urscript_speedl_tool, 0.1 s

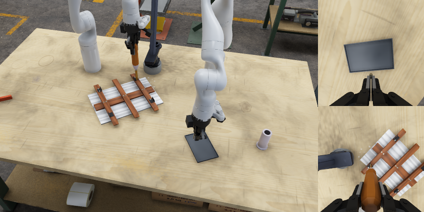R -116 790 1167, 2 100 0, -34 1 -94, 30. L 155 919 741, -4 100 5, 18 6 -98, 2. Camera 1014, 0 71 70, 100 0 0

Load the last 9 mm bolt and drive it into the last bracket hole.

speedl(in_tool([0.000, 0.000, 0.000, 0.00, 0.00, 0.00]), a=5) # right
rq_move(255) # right
speedl(in_tool([-0.083, -0.092, -0.026, 0.07, -0.05, 1.00]), a=5) # left
rq_move(254) # left
